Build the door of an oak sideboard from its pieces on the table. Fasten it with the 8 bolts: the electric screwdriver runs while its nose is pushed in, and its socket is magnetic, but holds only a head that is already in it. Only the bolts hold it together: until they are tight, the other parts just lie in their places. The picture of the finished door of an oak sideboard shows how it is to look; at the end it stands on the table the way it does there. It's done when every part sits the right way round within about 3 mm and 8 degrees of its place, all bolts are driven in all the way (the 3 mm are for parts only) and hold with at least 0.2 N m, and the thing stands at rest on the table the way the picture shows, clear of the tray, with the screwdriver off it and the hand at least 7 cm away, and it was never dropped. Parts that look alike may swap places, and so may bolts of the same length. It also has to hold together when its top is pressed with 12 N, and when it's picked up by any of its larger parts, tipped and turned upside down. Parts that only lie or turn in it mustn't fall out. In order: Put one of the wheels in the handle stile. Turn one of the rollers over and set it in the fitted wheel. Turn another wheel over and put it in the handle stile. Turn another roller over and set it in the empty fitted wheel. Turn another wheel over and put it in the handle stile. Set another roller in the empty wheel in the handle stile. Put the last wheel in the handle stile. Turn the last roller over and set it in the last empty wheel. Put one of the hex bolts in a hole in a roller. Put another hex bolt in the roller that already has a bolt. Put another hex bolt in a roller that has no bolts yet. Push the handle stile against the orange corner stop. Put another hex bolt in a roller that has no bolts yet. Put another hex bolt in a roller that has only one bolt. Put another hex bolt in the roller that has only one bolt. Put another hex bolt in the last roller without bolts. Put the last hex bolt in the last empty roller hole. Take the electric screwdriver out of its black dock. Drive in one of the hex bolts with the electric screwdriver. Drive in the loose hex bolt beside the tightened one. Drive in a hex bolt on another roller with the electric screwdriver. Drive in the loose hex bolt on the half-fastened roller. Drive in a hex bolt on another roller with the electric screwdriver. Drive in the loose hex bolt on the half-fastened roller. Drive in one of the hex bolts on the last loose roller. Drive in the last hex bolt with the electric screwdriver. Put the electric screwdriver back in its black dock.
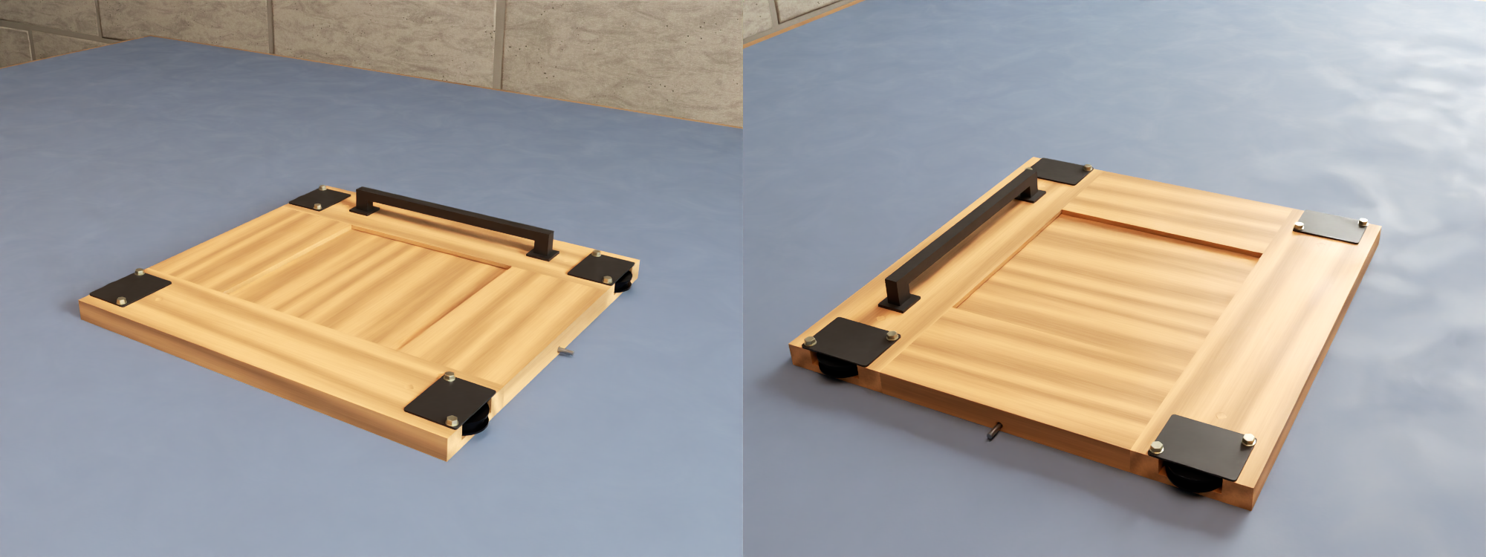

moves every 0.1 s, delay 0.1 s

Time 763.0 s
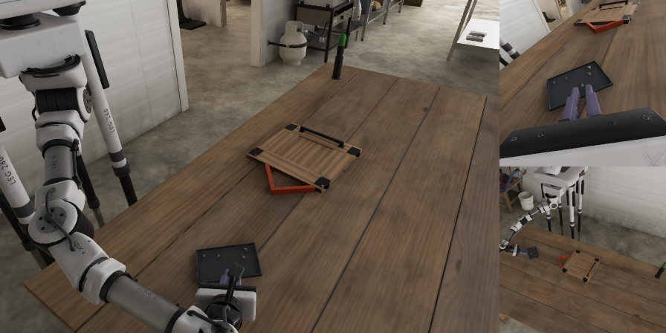C537 R491659363507544589600500492012e412620359

hold
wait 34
R500502505
R500504511500499500500
R500506514
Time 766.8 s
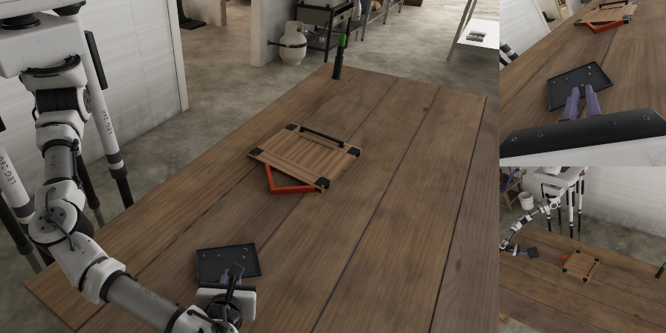C537 R492659364507544589600500492012e411620358

R500506514
R500507512
R499507510500499500500
R500507507
